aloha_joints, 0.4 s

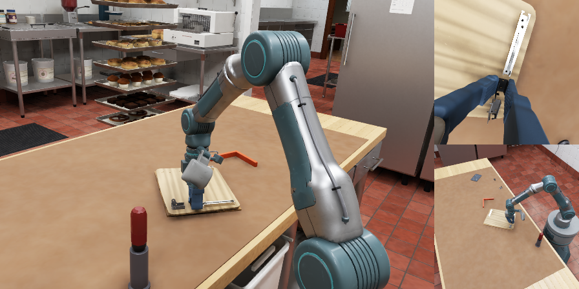R joints 24 32 101 3 55 -77, 512 -198 27, -12 9 -99, -78 61 15, 17. Torso joints 6. Base. Camera -99 601 609, 53 -77 -36, -81 -59 7
[0.411, 0.553, 1.755, 0.054, 0.964, -1.344, 0.19, 0.006, 0.000, 0.000, 0.000]

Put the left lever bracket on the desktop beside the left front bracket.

[0.412, 0.555, 1.753, 0.055, 0.966, -1.341, 0.36, 0.006, 0.000, 0.000, 0.000]
